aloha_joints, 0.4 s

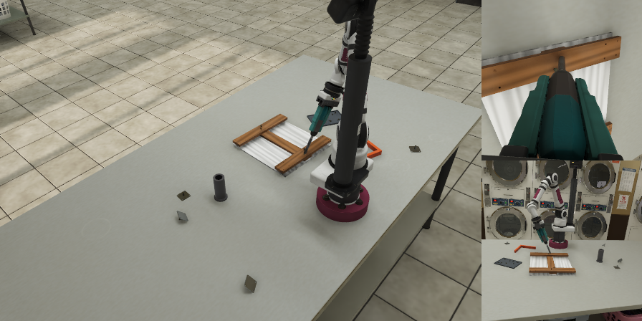R joints 53 21 123 8 63 -72, 225 -160 128, 12 41 -91, 25 87 42, 27. Camera -442 906 975, 55 -55 -62, -73 -68 -5
[0.923, 0.371, 2.150, 0.138, 1.097, -1.255, 0.34]

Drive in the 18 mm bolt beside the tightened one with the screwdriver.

[0.921, 0.347, 2.147, 0.122, 1.120, -1.247, 0.00]
